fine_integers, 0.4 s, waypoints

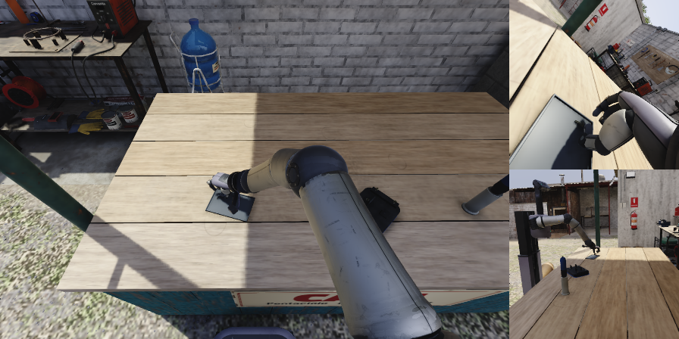R 562 127 21, 12 21 -97, 51 82 24, 9, tips 15 24 91, 14 55 91, 5 36 62, -8 34 55. Base. Head 0 50. Camera 128 -1 663, 64 0 -77, 0 -100 0
56210,12672,2150,8418,29412,3609,912,1491,2407,9077,1446,5520,9144,510,3637,6233,-814,3354,5523,0,0,0,-5,8712

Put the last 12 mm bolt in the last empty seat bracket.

55507,12889,527,4403,30491,3669,912,1481,2337,8991,1438,5493,9142,552,3655,6253,-817,3336,5447,-5,-24,-1,-4,8712
